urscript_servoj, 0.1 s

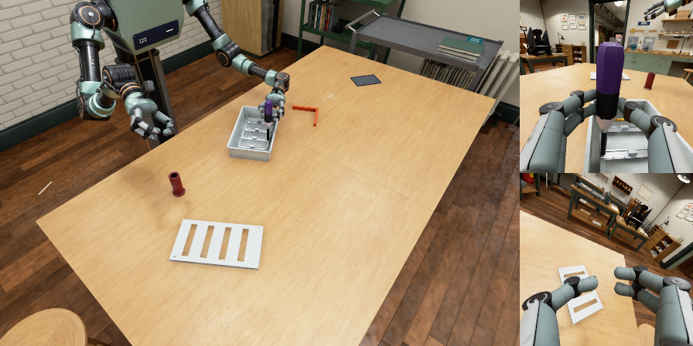R joints 30 29 106 16 -67 74, 701 -400 364, 92 -14 -36, 6 -87 49, 20, tips 0 -19 129, 12 18 131, -12 18 131. L joints 30 8 56 91 -70 -1, 669 99 142, 42 -90 -11, -91 -42 1, 24, tips 0 22 145, 12 -20 146, -12 -20 146. Torso joints 689. Base. Camera 1319 -706 877, -46 52 -72, 76 65 -1
servoj([0.5230, 0.5120, 1.8451, 0.2806, -1.1622, 1.2851]) # right
rq_move(216) # right
set_thumb([0.000, -0.019, 0.129]) # right
set_index([0.012, 0.018, 0.131]) # right
set_middle([-0.012, 0.018, 0.131]) # right
servoj([0.5320, 0.1373, 0.9704, 1.5930, -1.2131, -0.0161]) # left
rq_move(206) # left
set_thumb([0.000, 0.022, 0.145]) # left
set_index([0.012, -0.020, 0.146]) # left
set_middle([-0.012, -0.020, 0.146]) # left
set_torso([0.689])
set_base([0.000, 0.000, 0.0000])

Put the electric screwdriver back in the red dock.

servoj([0.5222, 0.5130, 1.8463, 0.2811, -1.1622, 1.2860]) # right
set_thumb([0.000, -0.018, 0.129]) # right
set_index([0.012, 0.017, 0.131]) # right
set_middle([-0.012, 0.017, 0.131]) # right
servoj([0.5292, 0.1376, 0.9828, 1.5907, -1.2128, -0.0064]) # left
rq_move(235) # left
set_thumb([0.000, -0.001, 0.136]) # left
set_index([0.012, -0.002, 0.140]) # left
set_middle([-0.012, -0.002, 0.139]) # left
